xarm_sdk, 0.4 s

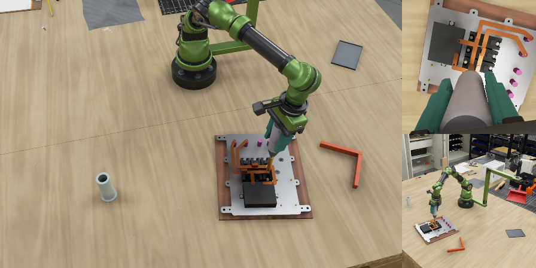R 502 104 202, 3 -17 -99, -98 -19 0, 40. Camera 1047 -240 1033, -59 15 -79, 24 97 0
arm.set_servo_cartesian([502.1, 103.7, 201.8, -180.0, -9.8, -78.9])
arm.set_gripper_position(359)

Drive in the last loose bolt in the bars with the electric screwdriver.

arm.set_servo_cartesian([503.0, 103.8, 194.6, -180.0, -9.9, -78.9])
arm.set_gripper_position(270)
